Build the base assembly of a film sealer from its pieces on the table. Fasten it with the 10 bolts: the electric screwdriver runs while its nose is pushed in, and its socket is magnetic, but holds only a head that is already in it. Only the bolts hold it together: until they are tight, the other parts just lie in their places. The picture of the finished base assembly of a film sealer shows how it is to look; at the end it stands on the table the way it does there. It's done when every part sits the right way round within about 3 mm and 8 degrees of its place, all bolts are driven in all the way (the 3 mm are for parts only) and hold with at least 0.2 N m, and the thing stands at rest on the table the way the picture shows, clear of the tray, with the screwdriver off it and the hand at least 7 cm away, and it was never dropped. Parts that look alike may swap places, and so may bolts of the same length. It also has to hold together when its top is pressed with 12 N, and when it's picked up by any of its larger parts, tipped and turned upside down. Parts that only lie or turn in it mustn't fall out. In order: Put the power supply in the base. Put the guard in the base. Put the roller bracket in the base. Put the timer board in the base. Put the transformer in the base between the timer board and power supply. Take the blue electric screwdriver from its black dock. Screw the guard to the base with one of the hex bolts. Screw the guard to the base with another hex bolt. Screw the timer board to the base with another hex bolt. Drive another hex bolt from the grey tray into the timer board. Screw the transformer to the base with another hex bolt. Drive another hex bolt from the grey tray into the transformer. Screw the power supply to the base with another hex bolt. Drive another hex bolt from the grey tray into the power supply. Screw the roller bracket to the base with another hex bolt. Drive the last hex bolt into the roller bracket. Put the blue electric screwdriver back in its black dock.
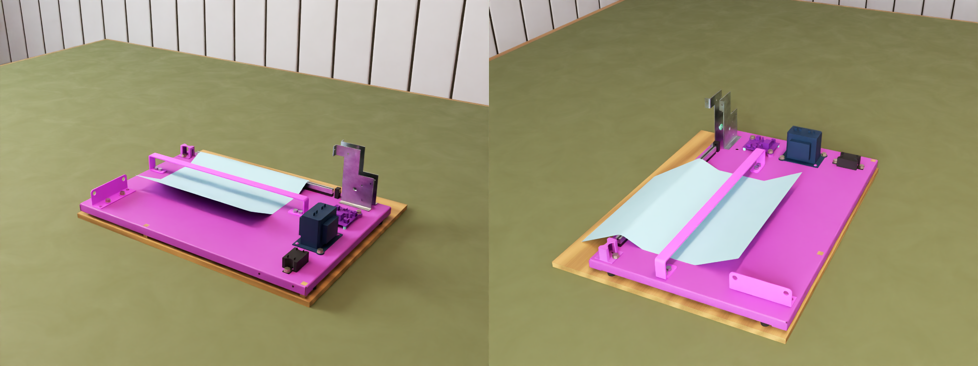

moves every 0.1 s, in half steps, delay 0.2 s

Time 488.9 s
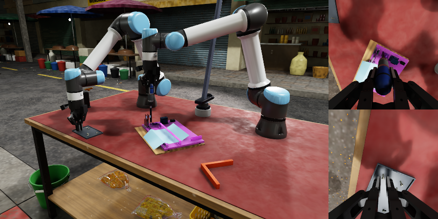C518 R389620524500600500530500595012 L483573538500600501562500578029

hold
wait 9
R500500500500502500488 L500500500
L500502498
L501504496
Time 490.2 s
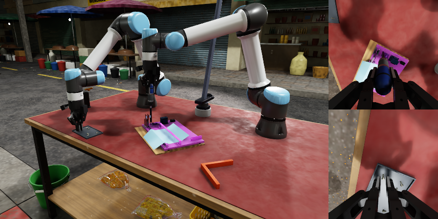C518 R389621524500600500530500595012 L483573538500600501562500578029

L500502498
hold
hold
hold
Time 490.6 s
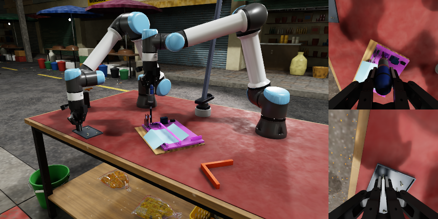C518 R389621524500600500531500595006 L483574538500600501562500578029

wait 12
L500500502
hold
hold
hold
hold
hold
hold
hold
hold
hold
hold
hold
L500500500
L498504500
hold
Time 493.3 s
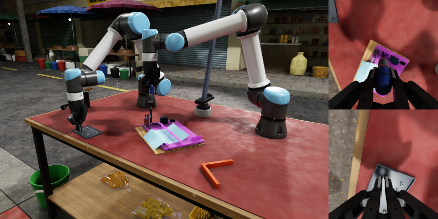C518 R389621524500600500531500595006 L483574538500600501562500578029

hold
hold
hold
hold
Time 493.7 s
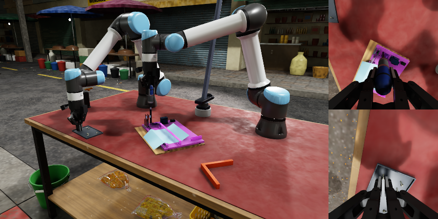C518 R389621524500600500531500595006 L482575538500600501562500578029

hold
hold
hold
hold
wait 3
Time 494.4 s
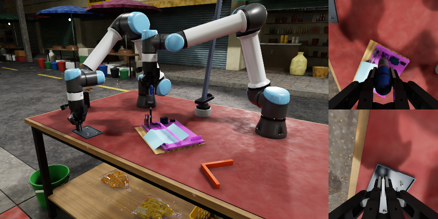C518 R389621524500600500531500595006 L482575538500600501562500578029

hold
R500498500 L500500500
R500492500
R502488500 L498504498
R504486501 L498510500
R510490497
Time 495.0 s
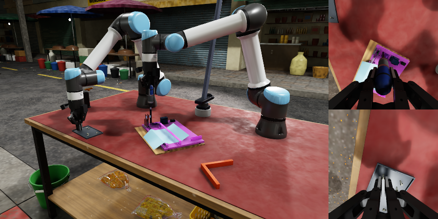C518 R389620524500600500531500595006 L482575538500600501562500578029

R519492494 L500508500
R523498495
R523502495
R517506496 L500506500
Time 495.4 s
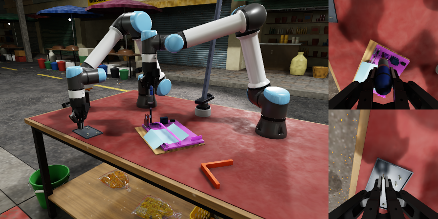C518 R392617523500600500531500595006 L482576538500600501562499578029

R508508497
R504512499
R502512500
R500508500 L500506502
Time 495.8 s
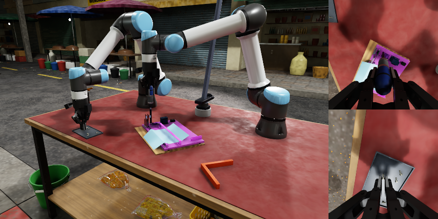C518 R395619523500600500531500595006 L482576538500600501562499578029

hold
R500502500
L500508500
hold
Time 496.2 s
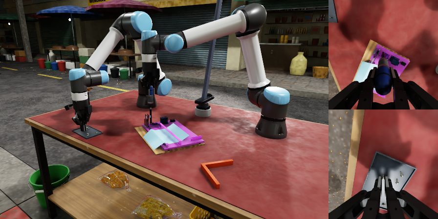C518 R395620523500600500531500595006 L482576538500600500562500578029

R500500500500500500514
R500500500500500500506
hold
hold
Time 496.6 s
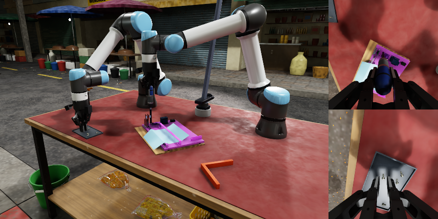C518 R395621523500600500531500595021 L482576538500600501562499578029

hold
hold
hold
R500498500
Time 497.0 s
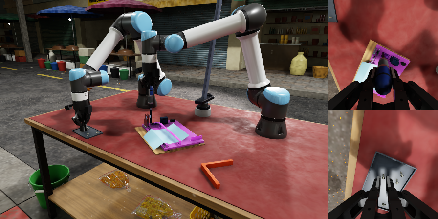C518 R395621523500600500531500595012 L482576538500600501562499578029

R502496500 L500508500
R500490502501500504500
R496484503503500508500
R490480503504500513500
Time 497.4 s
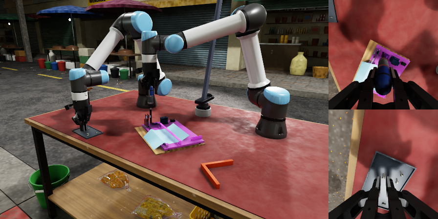C518 R395620523500600500531500595012 L482576538500600501562499578029

R486480502506500517503
R488486502506500517503
R490492503504500515494 L502506498
R494496501503500510500
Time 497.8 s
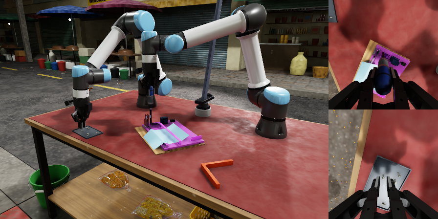C518 R393616523489599503531500595015 L482576538500600501562499578029

L500508498
hold
hold
hold
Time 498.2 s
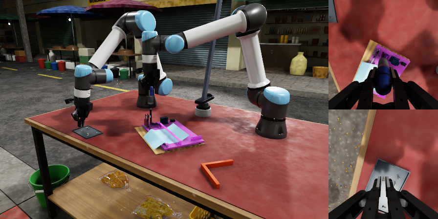C518 R392615524483598505531501595010 L482576538500600501562499578029

hold
hold
hold
hold
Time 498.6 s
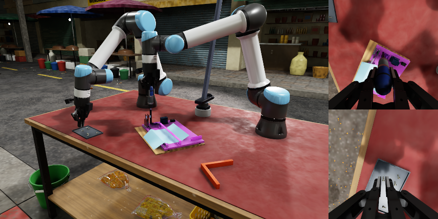C518 R392615524483598505531501595010 L482577538500600501562499578029

hold
hold
hold
hold
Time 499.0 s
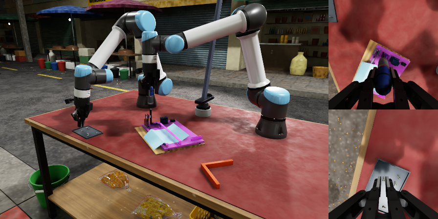C518 R392615524483598505531501595010 L482577538500600501561499579029

hold
hold
hold
hold
hold
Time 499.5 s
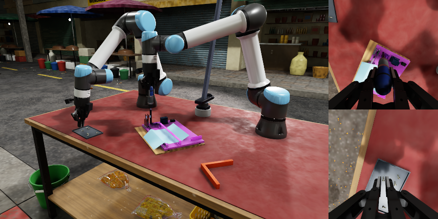C518 R392615524483598505531501595010 L482577538500600501562499578029

hold
hold
hold
hold
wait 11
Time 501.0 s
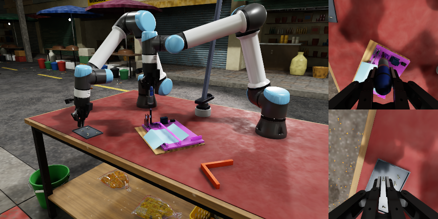C518 R392615524483598505531501595010 L482577538500600501562499578029

hold
hold
hold
hold
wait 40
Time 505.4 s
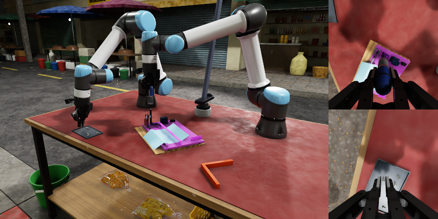C518 R392615524483598505531501595010 L482577538500600501562499578029

hold
hold
hold
hold
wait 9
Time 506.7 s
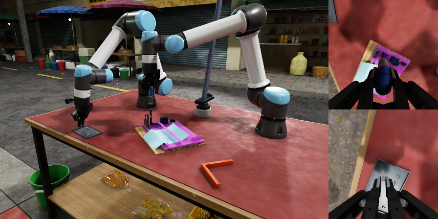C518 R392615524483598505531501595010 L482577538500600501562499578029

hold
hold
hold
hold
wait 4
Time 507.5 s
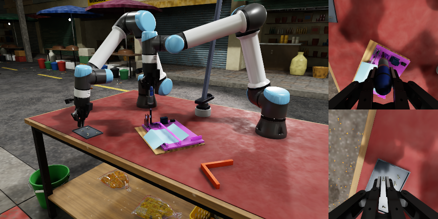C518 R392615524483598505531501595010 L482577538500600501562499578029

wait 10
L502506500
R498504500 L502502500
R498506502 L500494502
R498510502 L498494502498498500500
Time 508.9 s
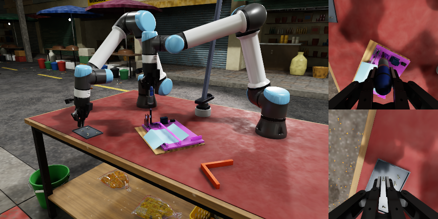C518 R392615524483598505531501595010 L482577538500600501562499578029

R498514502 L498494502500494500500
R498516502 L498492500500490500500
R498514502 L500490500500490500500
R498512502 L500490500500492502500
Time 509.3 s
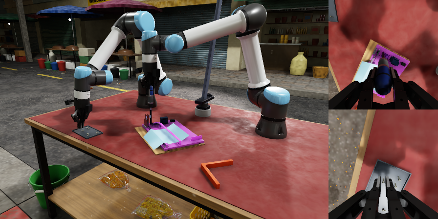C518 R391617524483598505531500595010 L482576538500600500560500580029

R498512502 L498488498
R498508502 L496482498500500500500
R500506500 L496480499
L498476500
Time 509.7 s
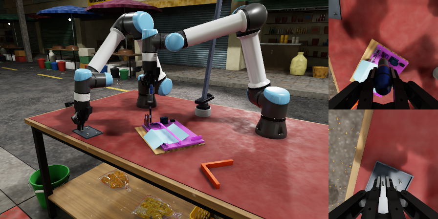C518 R391620524483598505531501595010 L482574538499600500556500583029

L500474502
L500476502
L500482500
L498488498
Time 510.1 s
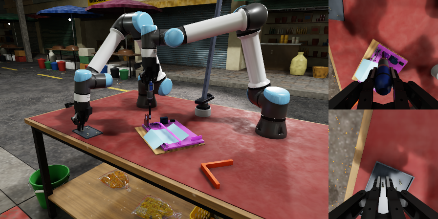C518 R391621524483598505531501595010 L481569538499600500556500583029

hold
hold
hold
hold
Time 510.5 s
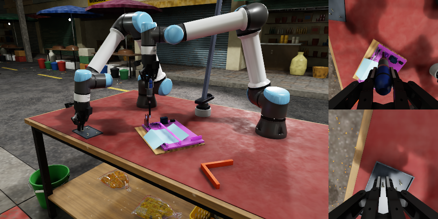C518 R391621524483598505531501595010 L481566538499600500556500583029

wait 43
L502494500
L504486501
L506478501
L512472502
L522478499
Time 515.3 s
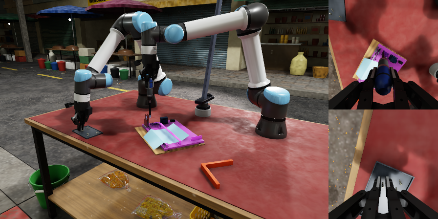C518 R391621524483598505531501595010 L482565538499600500556500583029

L533488496500498500500
L537506493
L536518490
R500502500 L530526490
